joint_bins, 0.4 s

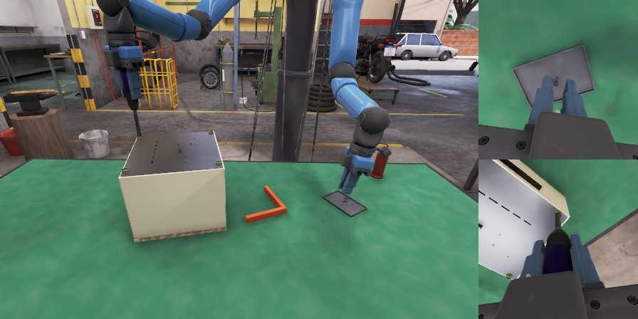R joints 1 52 52 0 -105 1, 707 -231 335, 0 0 -100, -5 -100 0, 31. L joints 26 8 76 9 -83 -88, 453 364 60, 8 -13 -99, -87 -49 -1, 16. Torso joints 802. Base. Camera 1181 369 492, -78 -42 -46, -47 88 1

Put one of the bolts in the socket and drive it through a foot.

129 127 130 128 127 127 58 128 128 128 128 128 128 42 128 128 128 128
